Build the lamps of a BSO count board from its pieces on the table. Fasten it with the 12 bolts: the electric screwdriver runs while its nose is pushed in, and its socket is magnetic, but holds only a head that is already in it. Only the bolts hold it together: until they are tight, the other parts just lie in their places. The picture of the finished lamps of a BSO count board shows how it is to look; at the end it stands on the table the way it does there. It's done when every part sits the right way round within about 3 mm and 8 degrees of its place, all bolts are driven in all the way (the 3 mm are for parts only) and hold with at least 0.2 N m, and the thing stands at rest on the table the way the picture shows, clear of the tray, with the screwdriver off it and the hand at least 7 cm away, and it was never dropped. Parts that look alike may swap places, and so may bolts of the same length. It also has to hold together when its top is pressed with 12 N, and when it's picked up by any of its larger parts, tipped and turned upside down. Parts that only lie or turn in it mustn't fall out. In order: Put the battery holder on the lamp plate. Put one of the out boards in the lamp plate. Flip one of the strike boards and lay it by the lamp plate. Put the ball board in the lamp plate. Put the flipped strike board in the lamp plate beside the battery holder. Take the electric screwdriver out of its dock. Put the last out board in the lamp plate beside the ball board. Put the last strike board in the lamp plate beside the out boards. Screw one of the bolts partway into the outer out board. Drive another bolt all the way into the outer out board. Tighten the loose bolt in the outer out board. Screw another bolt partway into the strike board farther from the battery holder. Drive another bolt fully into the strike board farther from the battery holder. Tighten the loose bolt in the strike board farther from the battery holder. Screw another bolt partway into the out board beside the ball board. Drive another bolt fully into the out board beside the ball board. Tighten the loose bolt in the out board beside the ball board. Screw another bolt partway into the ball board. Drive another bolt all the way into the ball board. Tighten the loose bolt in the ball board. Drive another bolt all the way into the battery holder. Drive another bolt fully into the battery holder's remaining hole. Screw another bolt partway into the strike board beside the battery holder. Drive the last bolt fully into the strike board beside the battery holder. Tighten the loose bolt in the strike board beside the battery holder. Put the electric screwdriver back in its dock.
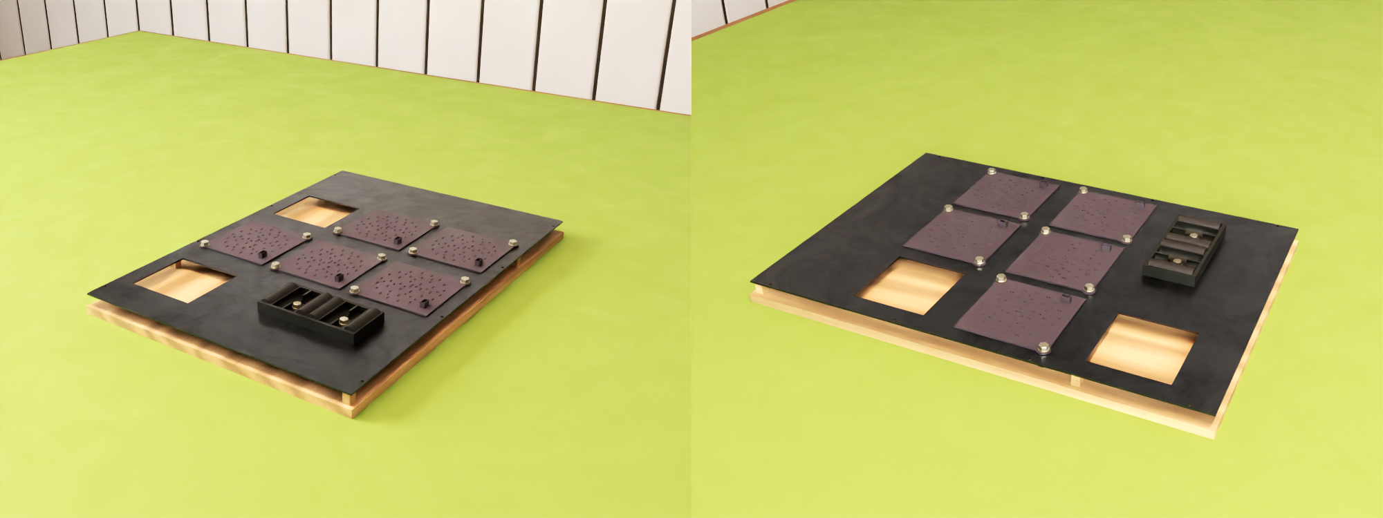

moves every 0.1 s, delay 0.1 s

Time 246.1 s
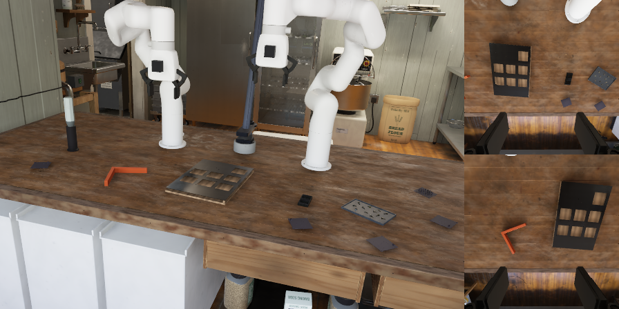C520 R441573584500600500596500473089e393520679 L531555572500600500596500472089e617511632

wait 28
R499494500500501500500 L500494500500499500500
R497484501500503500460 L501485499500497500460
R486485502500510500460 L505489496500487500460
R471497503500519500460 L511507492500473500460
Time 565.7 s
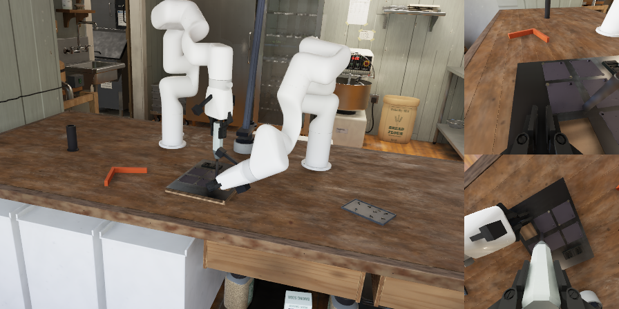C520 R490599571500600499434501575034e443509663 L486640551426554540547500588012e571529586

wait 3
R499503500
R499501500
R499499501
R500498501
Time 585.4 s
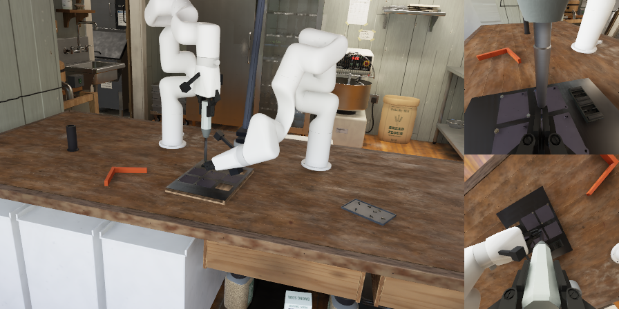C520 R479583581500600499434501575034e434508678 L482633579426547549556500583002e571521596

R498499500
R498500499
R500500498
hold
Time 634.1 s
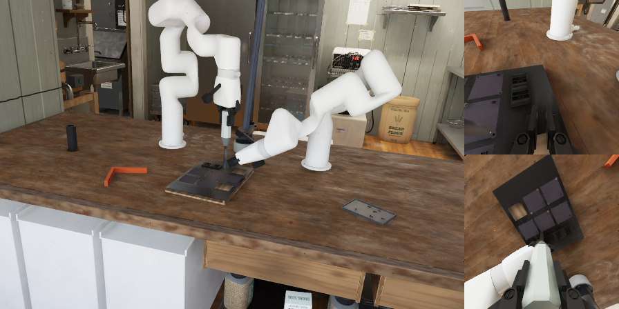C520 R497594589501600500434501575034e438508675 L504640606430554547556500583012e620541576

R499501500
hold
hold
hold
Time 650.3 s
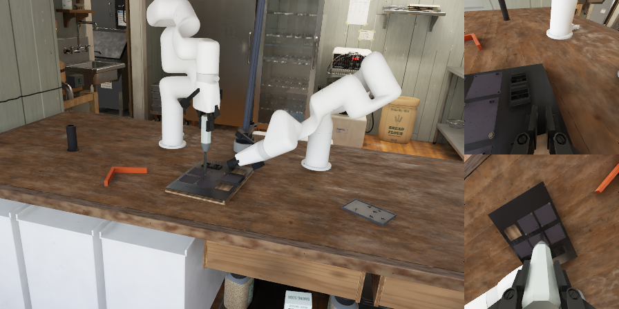C520 R479597581500600500434501575034e436508675 L504640605430554547556500583012e620542575

hold
R500500500
R500500499
hold
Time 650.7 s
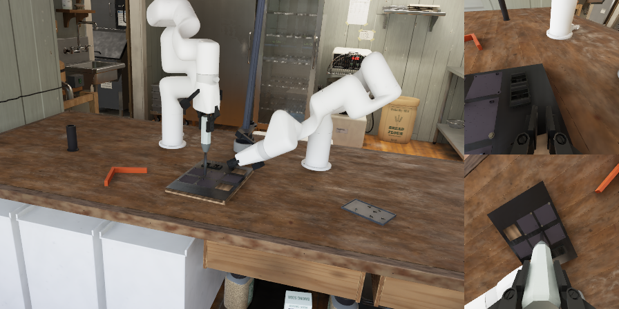C520 R479597581500600500434501575034e436508675 L504640605430554547556500583012e620542575

R501500500
hold
R500499501
hold
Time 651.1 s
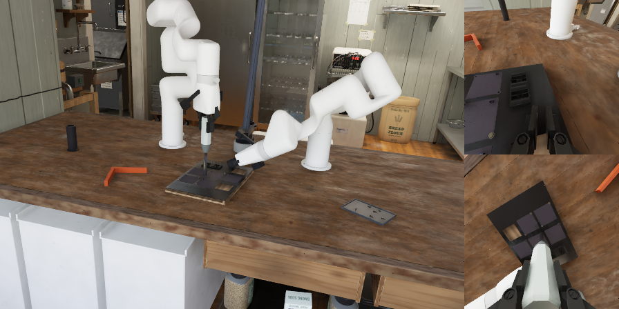C520 R479597581500600500434500575034e437508675 L504640605430554547556500583012e620542575

R499499500
R500500499
hold
R500500500
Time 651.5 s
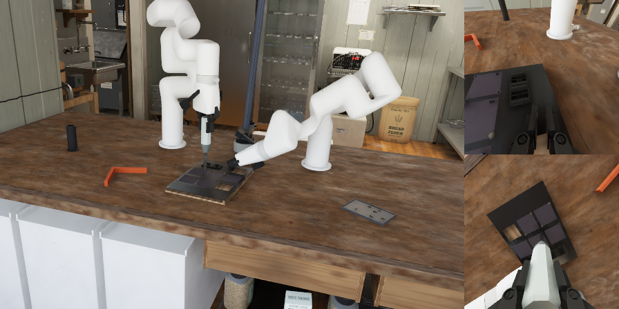C520 R479597581500600500434500575034e437508675 L504640605430554547556500583012e620542575

R500501500
R500503500
R500504500
R500505500
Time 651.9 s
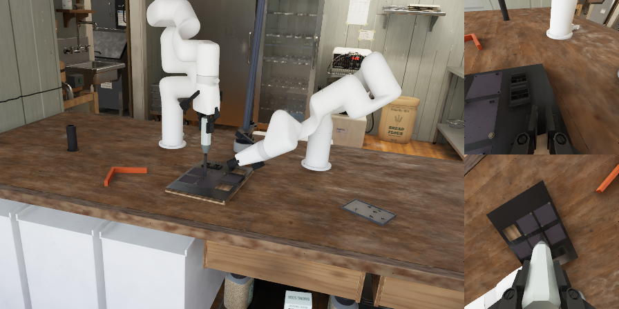C520 R479598581500600500434500575034e437508675 L504640605430554547556500583012e620542575

R500506500
hold
hold
hold
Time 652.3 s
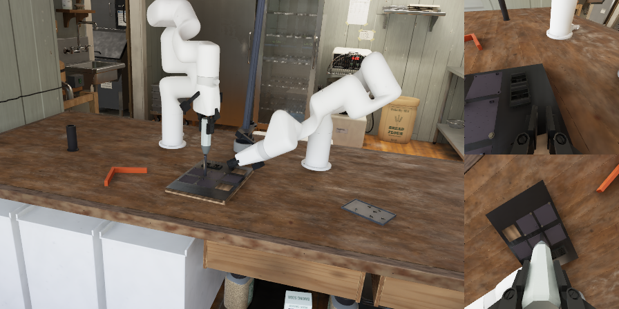C520 R479599580500600500434500575034e437508674 L504640605430554547556500583012e620542575

R499504501
hold
hold
hold
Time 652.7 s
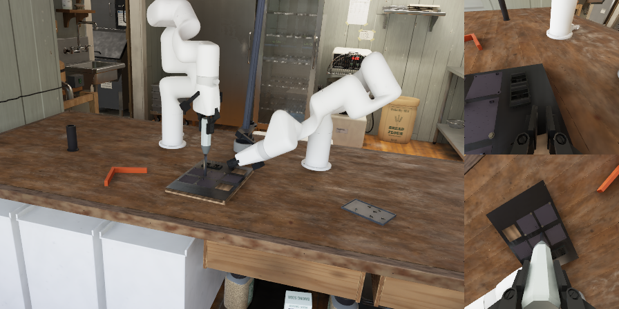C520 R479599580500600500434500575034e437508674 L504640605430554547556500583012e620542575

R500505501
hold
hold
R499504501
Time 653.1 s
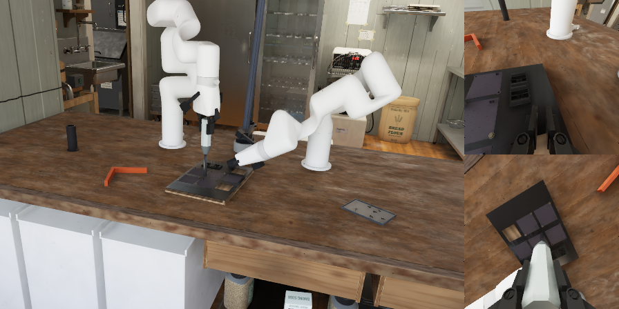C520 R479599581500600500434500575034e437508674 L504640605430554547556500583012e620542575

hold
hold
hold
hold
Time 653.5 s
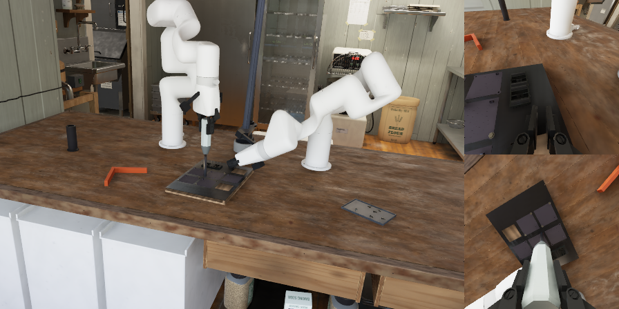C520 R479599581500600500434500575034e437508674 L504640605430554547556500583012e620542575

hold
hold
hold
hold
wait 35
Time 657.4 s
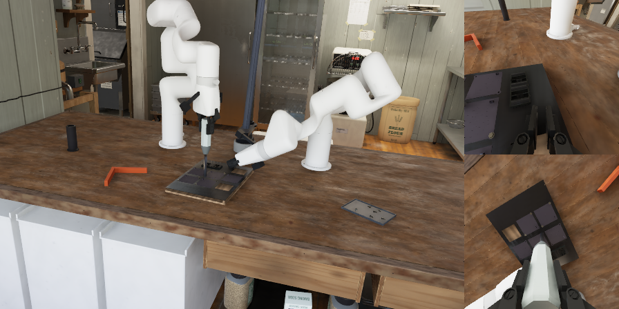C520 R479599581501600500434500575034e437508674 L504640605430554547556500583012e620542575

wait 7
R500502501
R500500501
R499499501
R499498501
R499497501
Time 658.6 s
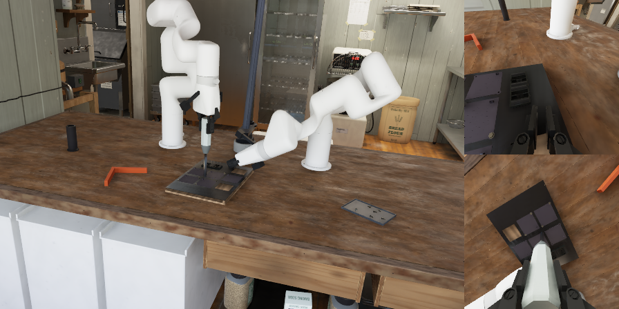C520 R479598581501600499434501575034e437508675 L504640605430554547556500583012e620542575

R500495500
R500492500
R500488500 L502501499
R500485500 L507493496e502483514
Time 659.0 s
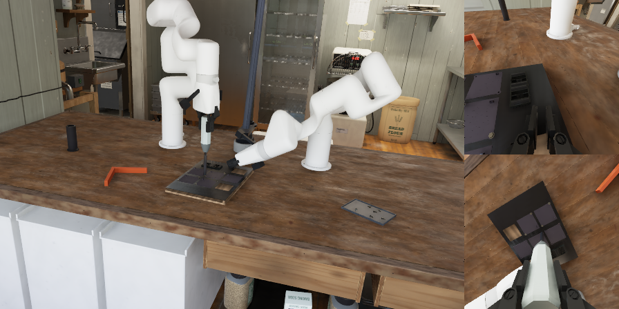C520 R479596581500600500434501575034e436508676 L504640605430554547556500583012e620542576

R501479499 L512484492499501499503
R501473499 L516477488498503498500
R500472500 L521474485496506496500
R500473500 L527471480494509493495
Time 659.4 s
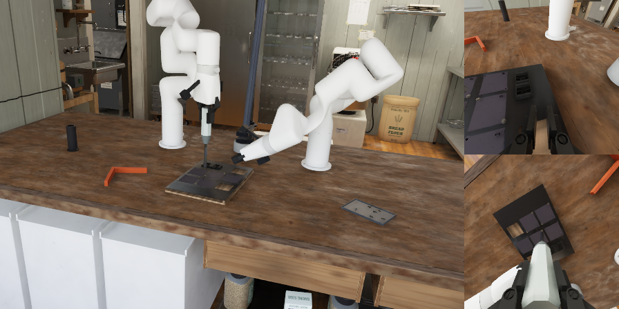C520 R479586581500600499434501575034e435508678 L511631600434558547559502581015e621525593

R500478500 L533470479493513490500
R500486500 L537473478492515489500
R500491499 L539477476491516489504
R500495500 L540481473489517489500
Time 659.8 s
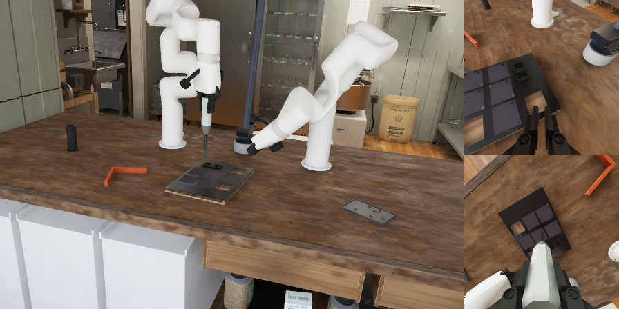C520 R479579581500600500434500575034e435508678 L526620590453573549574502568009e622515617

L541484471488517489500
L539489472488517489500
L539493470487517490500
L540497470486517491500
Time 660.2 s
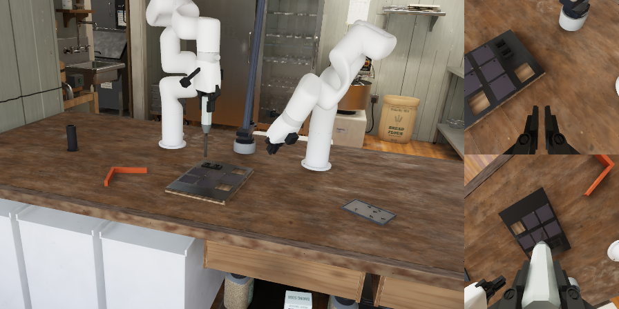C520 R479579581500600500434501575034e435508678 L543615578476588542588501548009e622514623

L540499470485517492500
L539499471485517493500e510503509
R500499500 L538500471484517495500
L539500470484516496500
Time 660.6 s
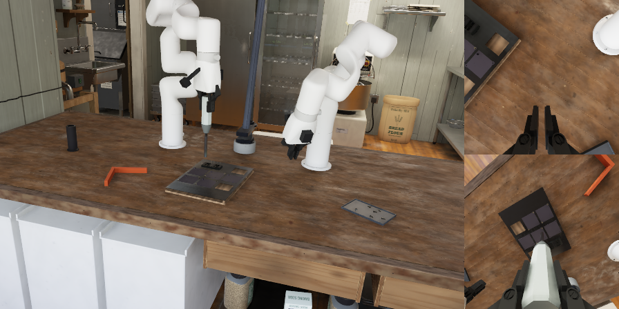C520 R479579581500600500434501575034e435508678 L560615565492596525597502525009e626515628

L538500471484516496500
L539501470483516497500
L538503471483517498500
L539507470483517499500
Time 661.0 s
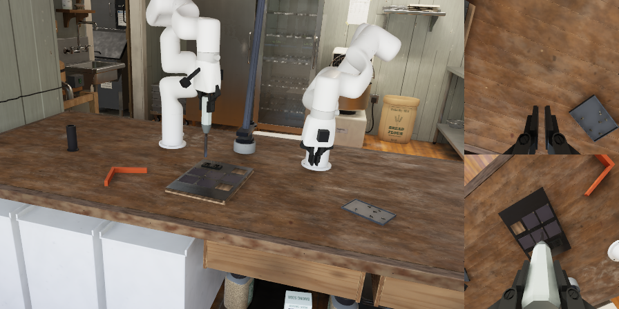C520 R479579581500600500434501575034e435508678 L577616553499600502600501500009e632518635

L537511471483516501500
L538517471483515502500e513510514
L537521471483516503500
L537525472484516504500
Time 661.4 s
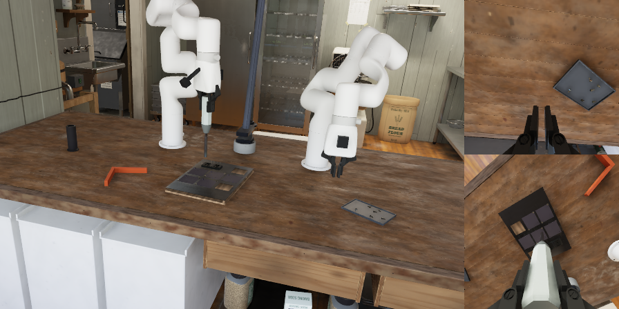C520 R479579581500600500434501575034e435508679 L593623540494598480597501477009e638522640

L532526475485514504500
L526526481488511503500
L518524487491508502500
L511521491494505502500
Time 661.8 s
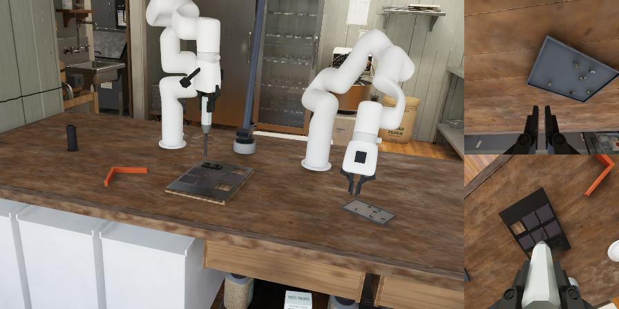C520 R479579581500600499434501575034e435508679 L603632532485593467592501461009e641524636

L506519495
L503515498498501500500
L500508499
L500504500
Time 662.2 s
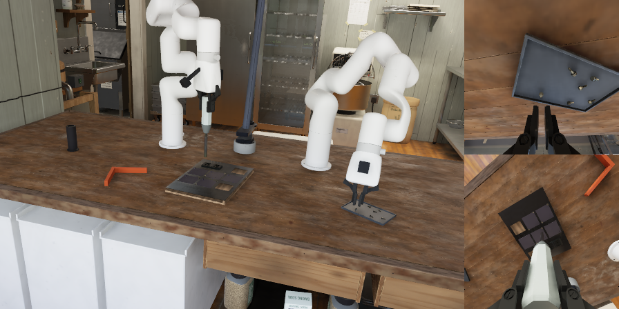C520 R479579581500600500434501575034e435508678 L605640530483591463591500458009e643526628

hold
hold
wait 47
L500503500
L499505499
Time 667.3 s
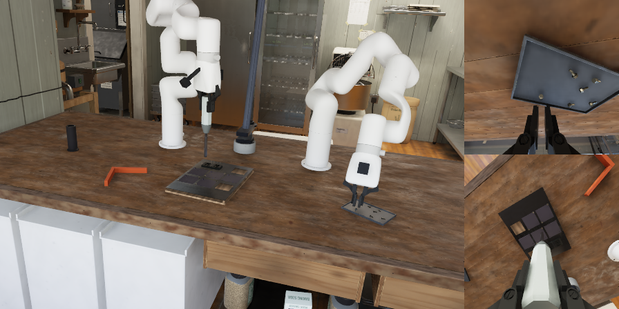C520 R479579581500600500434501575034e435508678 L605640530483591463591500458009e643526627

L499505499
L500504500
L500504500
L499503500
